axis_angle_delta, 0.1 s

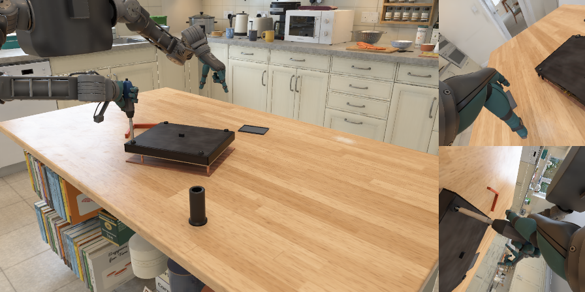R 481 -16 211, 31 89 -33, -95 32 -3, 0, tips 65 96 78, 21 32 75, 5 29 62, -11 30 63. L 471 329 189, 0 0 -100, -98 -18 0, 72, tips 15 13 123, 15 -106 124, 6 -44 75, -10 -40 66. Base. Camera 1432 -708 521, -62 69 -38, 75 67 -1

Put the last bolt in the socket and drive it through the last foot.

right position: 0.0 0.0 -0.1; rotation: -0.96 0.23 0.15 0.2; thumb: -0.1 -0.1 0.2; index: 0.0 0.1 -0.5; middle: 0.0 0.4 -0.4; ring: 0.0 0.3 -0.4
left position: 0.0 0.0 0.0; gripper: 7.2; thumb: 0.0 0.0 0.1; index: 0.0 0.0 0.0; middle: 0.0 0.0 0.0; ring: 0.0 0.0 0.0
base: 0.0 0.0 0.0
